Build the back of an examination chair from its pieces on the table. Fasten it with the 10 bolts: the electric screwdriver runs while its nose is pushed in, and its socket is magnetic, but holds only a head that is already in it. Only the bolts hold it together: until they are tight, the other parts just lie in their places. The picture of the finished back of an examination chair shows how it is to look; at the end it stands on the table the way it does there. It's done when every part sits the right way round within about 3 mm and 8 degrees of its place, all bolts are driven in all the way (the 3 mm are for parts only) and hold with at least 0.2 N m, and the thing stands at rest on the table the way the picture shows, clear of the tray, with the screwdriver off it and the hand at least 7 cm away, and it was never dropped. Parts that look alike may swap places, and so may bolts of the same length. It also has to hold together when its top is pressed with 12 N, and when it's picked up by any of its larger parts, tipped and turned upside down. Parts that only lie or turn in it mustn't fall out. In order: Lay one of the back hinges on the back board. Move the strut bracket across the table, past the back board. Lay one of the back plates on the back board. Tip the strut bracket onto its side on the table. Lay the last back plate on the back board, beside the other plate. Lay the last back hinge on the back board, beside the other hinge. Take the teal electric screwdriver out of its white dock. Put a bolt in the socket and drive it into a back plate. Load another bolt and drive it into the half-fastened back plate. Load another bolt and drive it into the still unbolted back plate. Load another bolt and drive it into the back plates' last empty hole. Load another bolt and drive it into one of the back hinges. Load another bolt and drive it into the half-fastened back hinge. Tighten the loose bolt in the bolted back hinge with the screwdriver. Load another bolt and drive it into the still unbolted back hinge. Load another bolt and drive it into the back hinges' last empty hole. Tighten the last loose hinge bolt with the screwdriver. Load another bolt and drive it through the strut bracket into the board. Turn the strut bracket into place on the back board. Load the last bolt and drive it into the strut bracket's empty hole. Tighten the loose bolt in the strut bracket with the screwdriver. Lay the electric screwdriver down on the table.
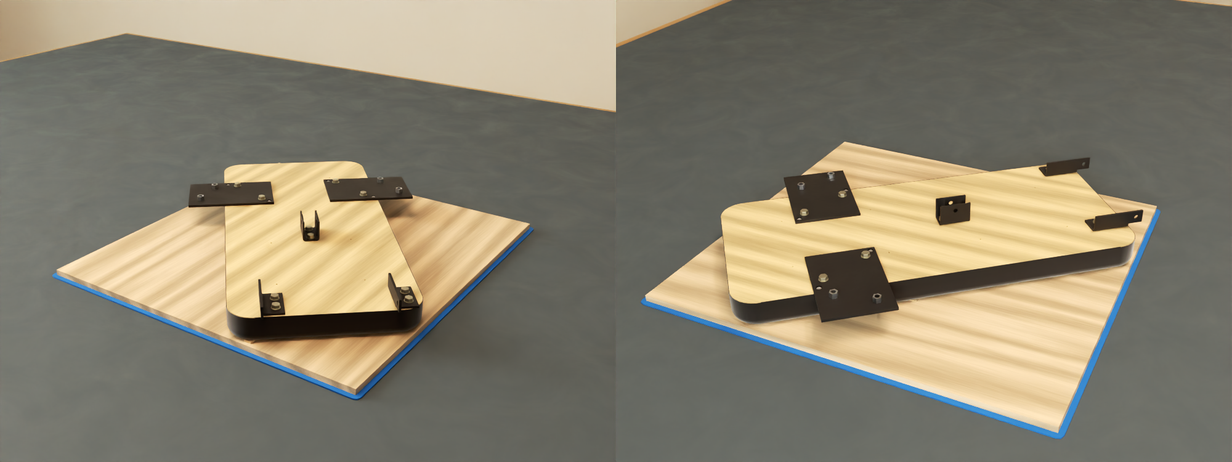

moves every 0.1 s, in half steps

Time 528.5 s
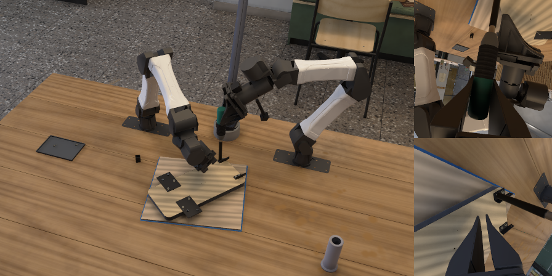C540 R505773545556582515570444545010 L510733555413548493509502400030

L480472493499498513500
L481472490499496513500
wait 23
L490488496500498506500
L511528500500498489500
L538572502502500469500
L570614502503498449500
L590640502504500436500
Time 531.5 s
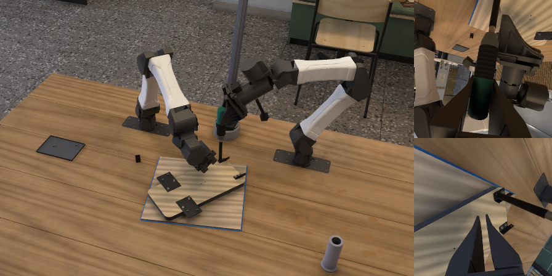C540 R505773545556582515570444545010 L511734556413549494509503400030

L591640502503498434500
L589636501501498435500
L589636501
L590634498
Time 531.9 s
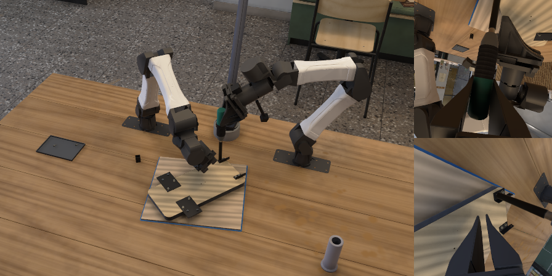C540 R505773545556582515570444545010 L511735557414550495508504400030

L590632498
L589634501
hold
hold
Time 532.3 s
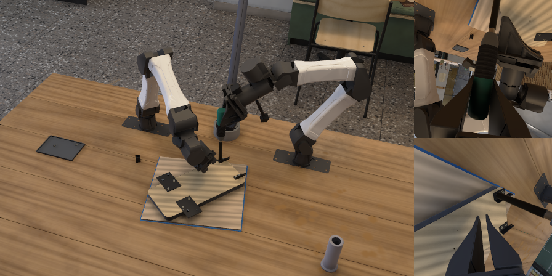C540 R505773545556582515570444545010 L511735557414550495508504400030

L588634499
L589634501
L591632500
L588636499501498435500
